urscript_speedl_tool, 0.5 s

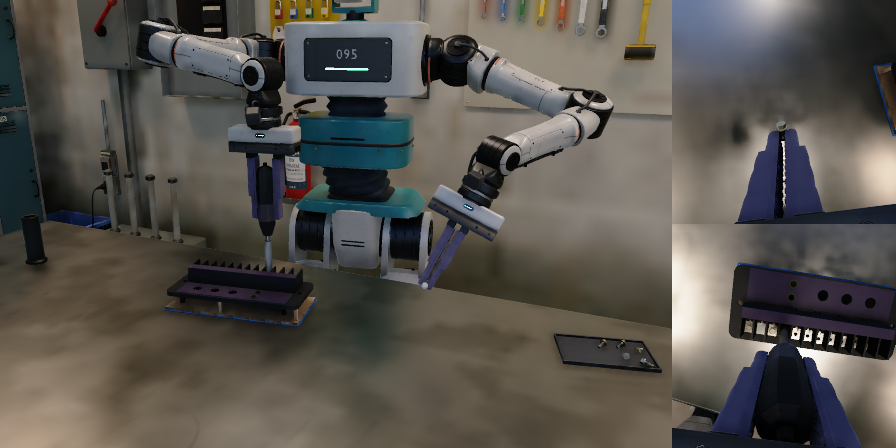R -133 309 1085, 0 100 -1, -97 0 25, 33. L 167 411 982, -47 86 -17, -85 -40 34, 4. Base. Camera 495, 0 29 96, 100 0 0

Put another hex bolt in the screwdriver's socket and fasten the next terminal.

speedl(in_tool([0.000, 0.000, 0.003, 0.00, 0.00, 0.00]), a=5) # right
rq_move(255) # right
speedl(in_tool([-0.004, 0.181, 0.046, -0.18, 0.41, 1.13]), a=5) # left
rq_move(255) # left
set_base([0.000, 0.000, 0.000])
